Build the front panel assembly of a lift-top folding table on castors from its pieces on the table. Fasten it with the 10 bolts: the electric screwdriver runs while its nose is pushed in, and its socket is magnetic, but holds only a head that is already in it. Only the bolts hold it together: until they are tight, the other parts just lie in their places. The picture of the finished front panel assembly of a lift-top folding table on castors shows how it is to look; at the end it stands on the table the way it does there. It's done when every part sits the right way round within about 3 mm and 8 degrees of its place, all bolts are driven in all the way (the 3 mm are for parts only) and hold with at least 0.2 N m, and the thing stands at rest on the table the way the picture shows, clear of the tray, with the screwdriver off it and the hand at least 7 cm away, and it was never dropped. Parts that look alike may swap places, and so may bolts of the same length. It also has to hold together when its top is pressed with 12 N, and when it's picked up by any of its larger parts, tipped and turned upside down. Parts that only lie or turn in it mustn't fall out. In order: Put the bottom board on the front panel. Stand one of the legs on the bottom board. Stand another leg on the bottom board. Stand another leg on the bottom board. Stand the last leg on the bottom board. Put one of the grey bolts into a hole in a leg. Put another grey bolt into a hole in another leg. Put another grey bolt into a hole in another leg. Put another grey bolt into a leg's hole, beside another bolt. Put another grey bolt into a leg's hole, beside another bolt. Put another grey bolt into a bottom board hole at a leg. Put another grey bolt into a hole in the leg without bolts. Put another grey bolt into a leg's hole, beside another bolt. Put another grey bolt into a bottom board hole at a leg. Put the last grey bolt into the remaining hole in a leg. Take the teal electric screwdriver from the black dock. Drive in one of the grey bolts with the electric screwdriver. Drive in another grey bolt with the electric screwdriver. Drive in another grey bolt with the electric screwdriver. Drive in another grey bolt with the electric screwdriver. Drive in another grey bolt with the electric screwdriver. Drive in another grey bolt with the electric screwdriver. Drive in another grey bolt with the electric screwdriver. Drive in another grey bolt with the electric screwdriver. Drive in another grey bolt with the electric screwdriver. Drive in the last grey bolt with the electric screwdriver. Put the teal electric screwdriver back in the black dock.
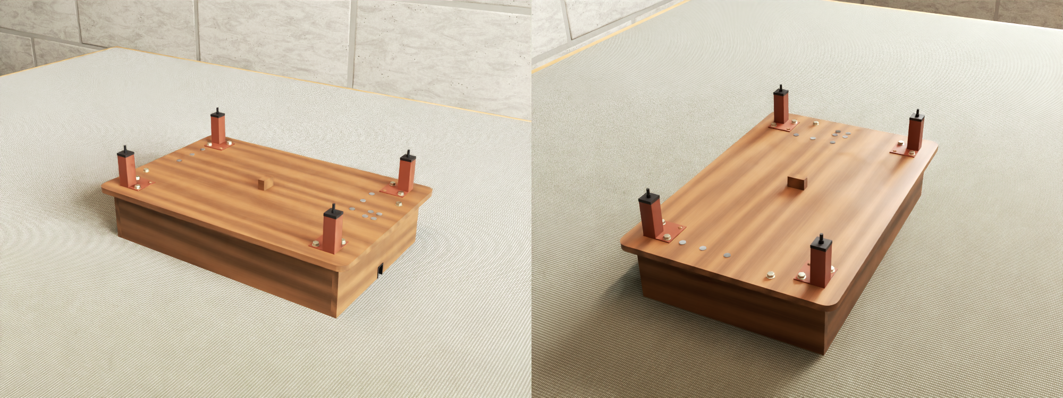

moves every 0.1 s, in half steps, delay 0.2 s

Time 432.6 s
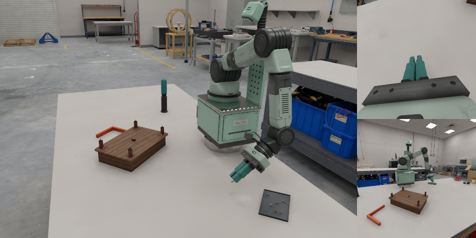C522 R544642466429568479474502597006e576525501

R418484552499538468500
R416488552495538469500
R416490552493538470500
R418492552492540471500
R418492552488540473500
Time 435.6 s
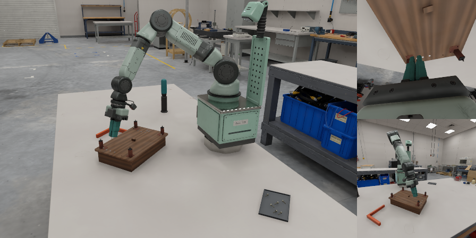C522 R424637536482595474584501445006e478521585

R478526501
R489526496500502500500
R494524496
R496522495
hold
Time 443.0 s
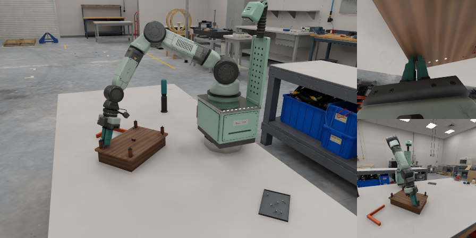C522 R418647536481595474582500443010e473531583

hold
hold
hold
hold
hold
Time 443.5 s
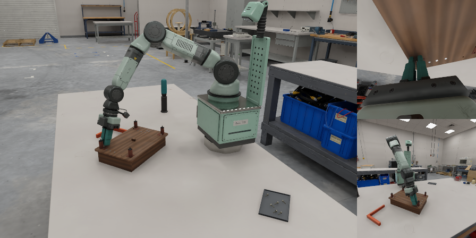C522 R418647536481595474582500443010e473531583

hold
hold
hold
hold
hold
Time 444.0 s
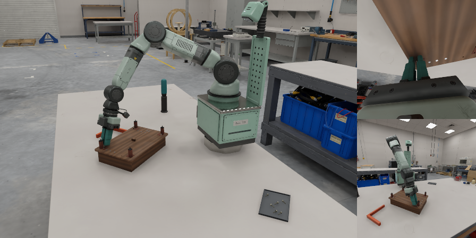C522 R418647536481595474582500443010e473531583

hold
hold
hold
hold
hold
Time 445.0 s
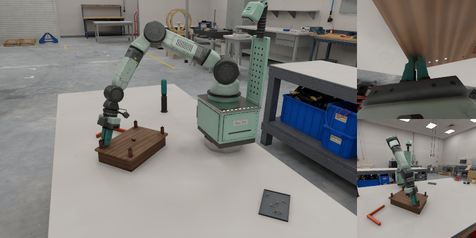C522 R418647536481595474582500443010e473531583

hold
hold
hold
hold
hold
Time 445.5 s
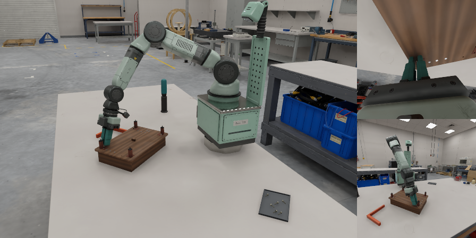C522 R418647536481595474582500443010e473531583

hold
hold
hold
hold
hold
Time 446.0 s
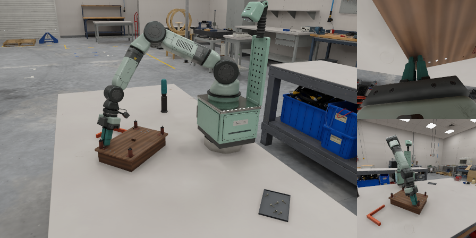C522 R418647536481595474582500443010e473531583

hold
hold
hold
hold
hold
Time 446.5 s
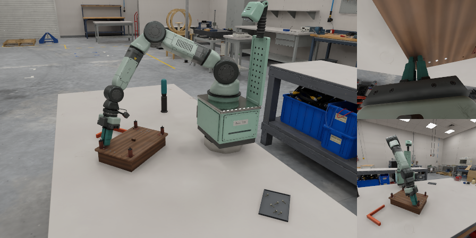C522 R418647536481595474582500443010e473531583

hold
hold
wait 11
R501496502
R504480505
R512462503500498500500
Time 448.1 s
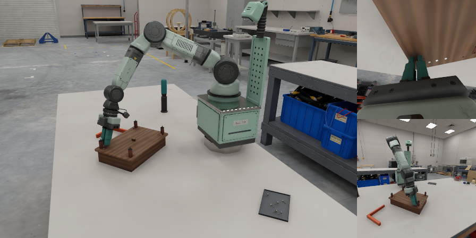C522 R418647536481595474582500443010e473531583

R529454492502496499500
R545458474503494497500
R560468454507488495500
R571476442510482493500
R577482437514476492500
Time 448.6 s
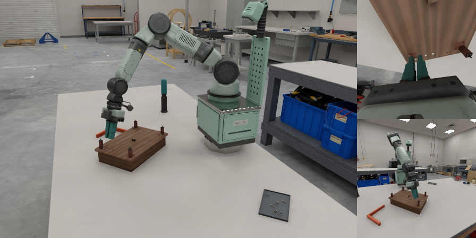C522 R427637531485596475585500448010e479520580

R577488437518470492500
R580490438523466492500
R577490442525462491500
R572492446525460493500
R573494448526458495500
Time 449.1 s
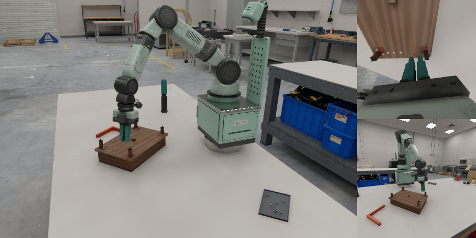C522 R449633514497600491597501475010e485514563

R574494450527458497500
R573494452526458499518
R575494452525458502500
R576496453526460504500
R577496453527458506500
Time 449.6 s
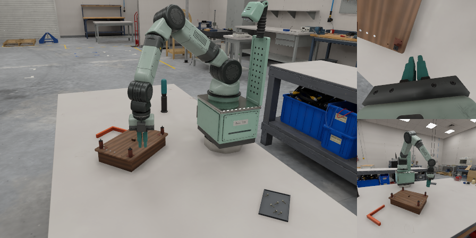C522 R469631500497599515599501515012e493514543

R578498454526458508500
R575500458522460510500
R579502456522458510500
R581500460521458513500
R583500461520456515500
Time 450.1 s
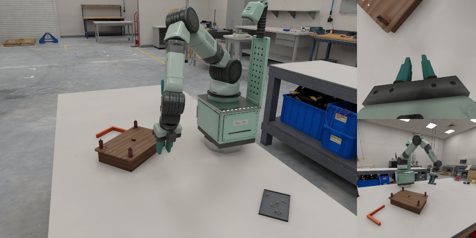C522 R490631488479592533585500553028e507516523

R582504464518456516500
R580506464516458517500
R580506464515458520500
R585508465513456520500
R584510467512458521500
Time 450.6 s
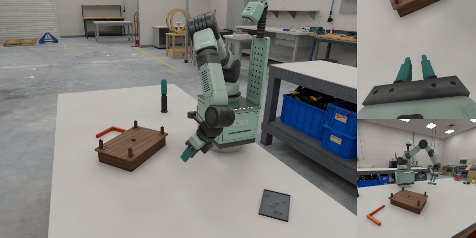C522 R513631478451581533556500583028e527521507

R586510471509458520500e580530463
R586510471507456521500
R587512470505454522500
R586516473503456523500
R589518474503456523500
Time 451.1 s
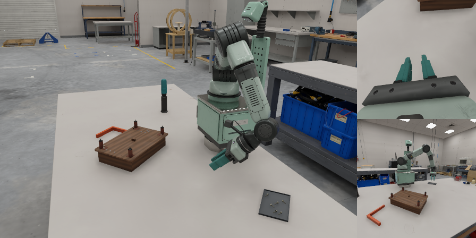C522 R536634469426566513518500598028e550528497

R591522473501456522500
R593526474497456519500
R592530477498460514500
R592532475499466512500
R588536476497472508500
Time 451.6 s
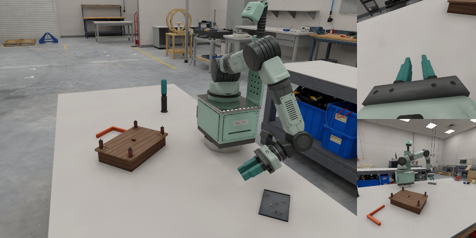C522 R561641462416551481478500598028e576540494

R581536480498478505500
R570536485499484503500
R558534488498490501500
R546528491
R534522494500496500500
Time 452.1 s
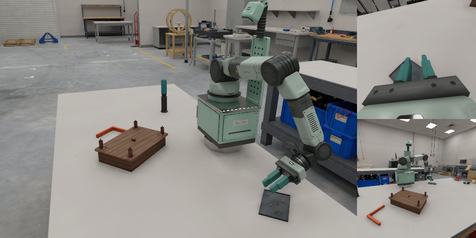C522 R580649457418547466461499592028e589551496

R524522496
R518524496
R510522498
R504518500
R502510499
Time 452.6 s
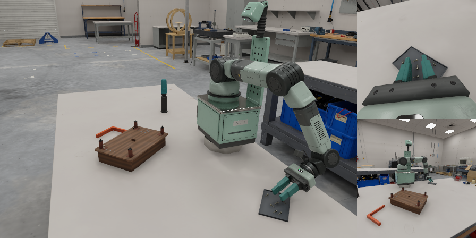C522 R588656456419546464459499591028e595561497

R500504500
hold
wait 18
R500500500499500498483
R501504497
R501506497500502500500
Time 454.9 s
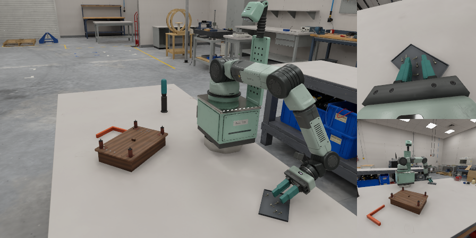C522 R588658456419546464459500591028e596562497

R499508498
R499510498
R500510500
R500508500
R500506500
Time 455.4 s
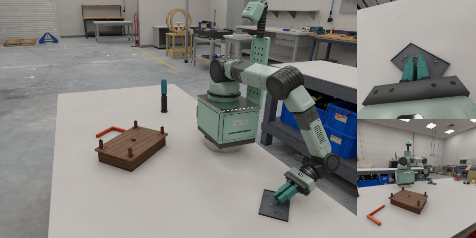C522 R588660455419547464460500592011e596565497

R500506500
R500506500
R500506500
R500500500500500500489
hold
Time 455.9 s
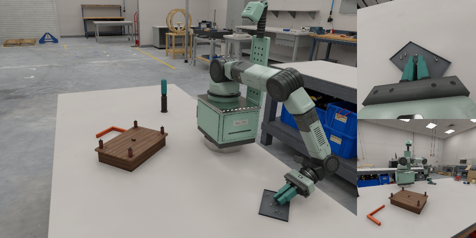C522 R588661455419546464460500592011e596566497

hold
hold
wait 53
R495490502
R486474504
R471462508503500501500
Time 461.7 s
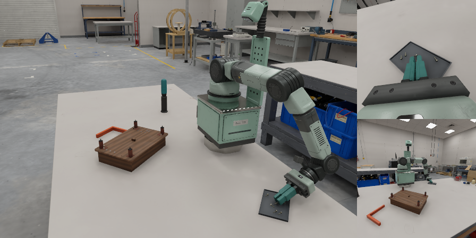C522 R588661455419546464460500591006e596565497

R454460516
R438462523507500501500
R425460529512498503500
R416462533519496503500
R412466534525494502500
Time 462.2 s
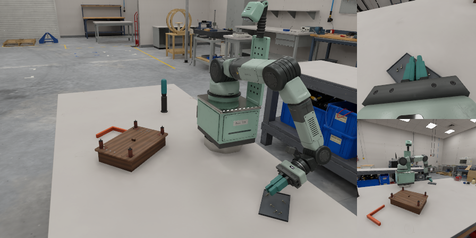C522 R577651459419547465459496591007e587550495

R411470537531492501500
R410474540538490501500
R411478541540488497500
R412482543544486496500
R414486547543484494500
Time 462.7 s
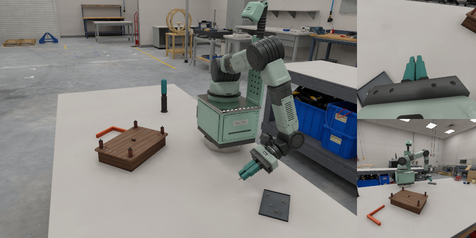C522 R552643469421555473452471582006e568533496

R413488550543482494500
R414488553542480492500
R415490555542478490500
R418492558539478489500
R421494559537476490500
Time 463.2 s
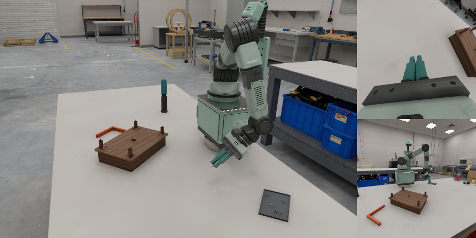C522 R529639483429569485437446555006e547519503

R421496563537474490500
R424498566536474488500
R427498567536474488500
R430498570536472488500
R432500574534470487500
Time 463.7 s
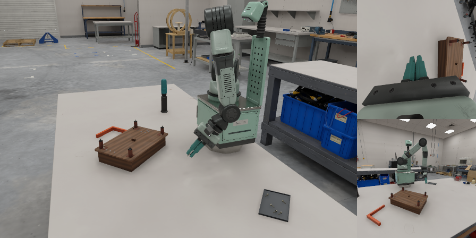C522 R507638500439579496422440517006e531511514

R434500579533470485500
R437500580533468485500
R437498580531468486500
R440498581530468484500
R441500585529466483500
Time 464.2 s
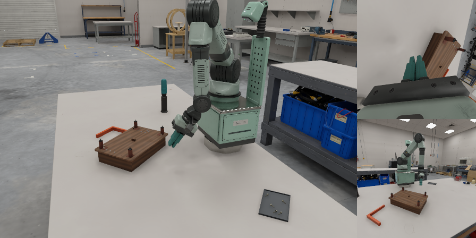C522 R489638521449586506416452475006e519506525

R443500584528466483500
R445498583525468482500
R446498585522468481500
R447498589520468480500
R451498587516472482500
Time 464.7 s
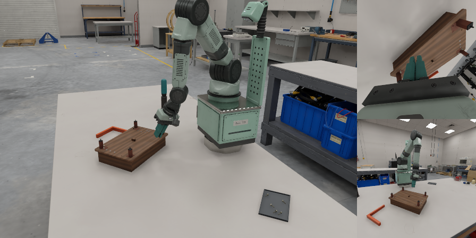C522 R474637545461591514423477440006e510504535

R452496589512476484500
R455496586510480487500
R459496581507484490500
R465500570506488493500
R468504560502492495500
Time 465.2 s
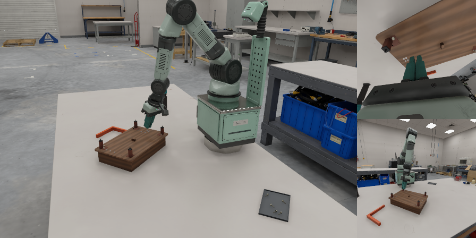C522 R461637568472594518438496422006e499504550

R475512548501496497500
R480520535502498499500
R484524523502498499500
R490526511
R492524506
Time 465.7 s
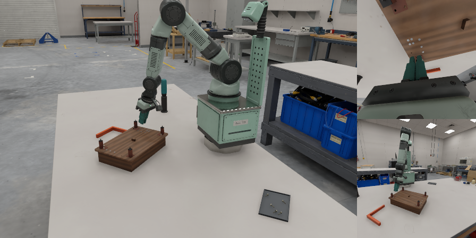C522 R453640582474595518443500418006e491508560

R493520505
R495512504
R498506501
hold
hold
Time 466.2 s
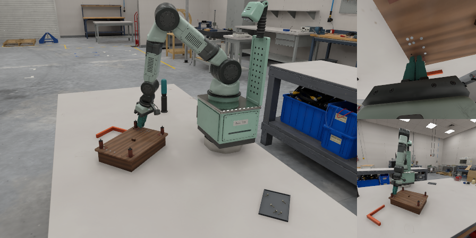C522 R452645584474595518443500418006e487511561

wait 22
R499500503
R497502503
R497504503
R498504501
R500504500
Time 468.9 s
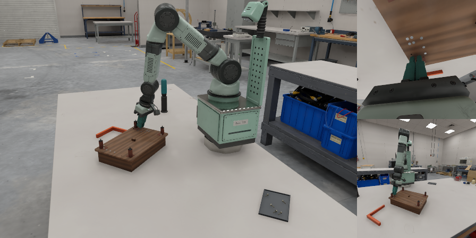C522 R451645584474595518443500418006e487512562

R500506500
R500506500
R500506500
R500506500
hold
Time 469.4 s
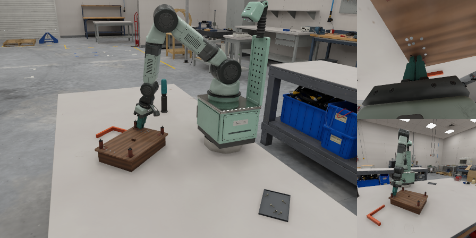C522 R451647584474595518443500418006e486513562

hold
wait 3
R501500502500500500514
R500500500500500500504
R500500500
hold
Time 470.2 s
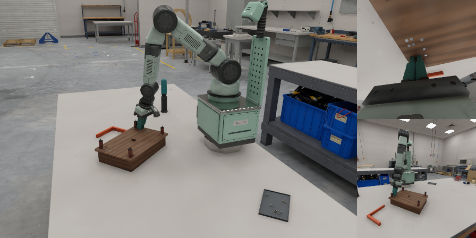C522 R451647584474595518443500418010e486513562

hold
hold
hold
hold
hold
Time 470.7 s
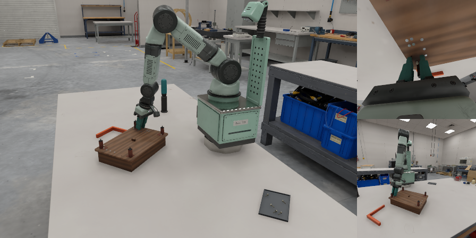C522 R451647584474595518443500418018e486513562

hold
hold
hold
hold
hold
